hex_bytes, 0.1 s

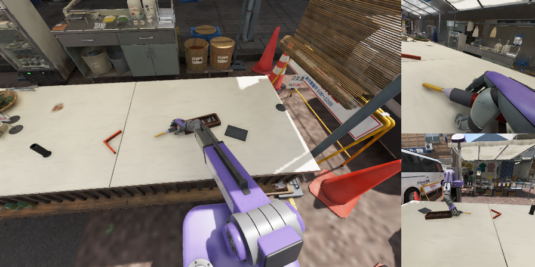R -187 871 666, -53 85 -5, -46 -24 86, 53, tips 15 14 122, 21 81 123, 4 82 123, -12 83 120, -28 84 106. Base. Head -5 54. Camera 1653, 0 81 59, 100 0 0

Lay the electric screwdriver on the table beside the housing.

800800800800800800662800800800800800800800800800800800800800800800800800800800800
